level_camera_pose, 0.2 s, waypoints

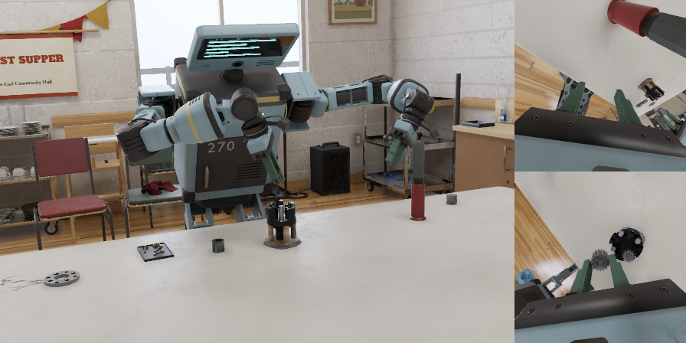R 33 294 1445, 34 91 25, -16 31 -94, 31. L 414 330 1692, -47 86 -23, -42 -44 -80, 54. Base. Camera 1247, -1 20 98, 100 5 0
R508573611534591525484531406031 L604582673453586477458456420054 B500500500

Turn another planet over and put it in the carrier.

R509574611523596517487521403022 L616587675466592483455468417058
